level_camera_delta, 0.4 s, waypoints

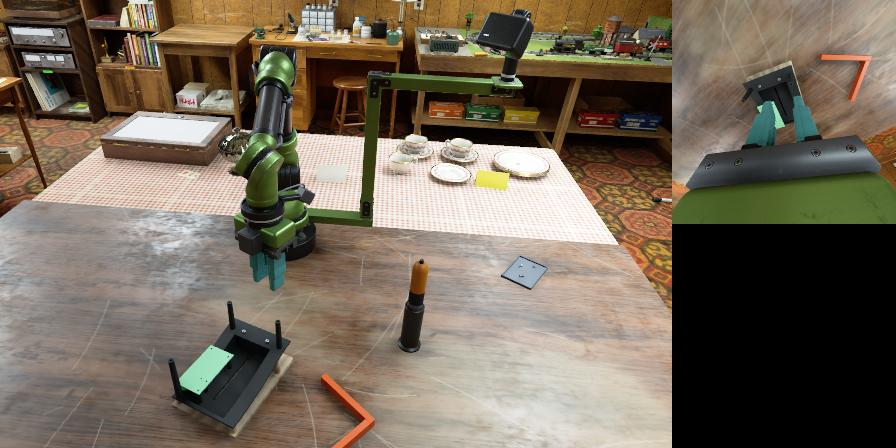R -106 531 638, 1 100 0, 81 0 -59, 28. Camera 1515, 1 55 84, 100 -2 0

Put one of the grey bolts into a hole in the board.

R642469566524523479500
